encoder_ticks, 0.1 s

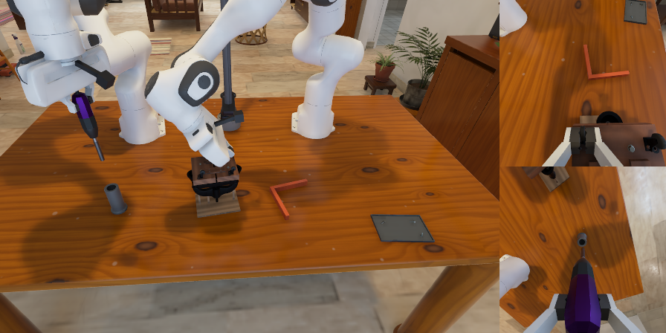R joints -115 42 128 138 -33 73 -35, 479 -335 358, 1 0 -100, 92 -39 1, 32. L joints 34 28 20 107 -27 85 -16, 421 -1 166, -8 63 -77, 99 12 0, 6. Camera 1118 3 669, -78 6 -63, 7 100 1
739,2524,3501,3614,1668,2880,1646,32,2434,2363,2280,3261,1744,3020,1863,6

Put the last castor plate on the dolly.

739,2524,3501,3613,1669,2882,1646,24,2435,2363,2280,3260,1745,3021,1863,3
